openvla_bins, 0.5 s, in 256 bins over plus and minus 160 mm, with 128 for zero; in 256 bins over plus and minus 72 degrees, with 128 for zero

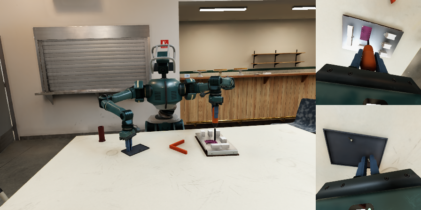R -173 266 1106, 4 98 18, -43 18 -88, 11. L 346 63 1112, 4 98 18, -2 -18 98, 34. Base. Camera 467, -4 -98 -18

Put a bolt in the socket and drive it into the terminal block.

127 116 125 128 128 128 25 128 124 128 128 128 128 1 128 128 128
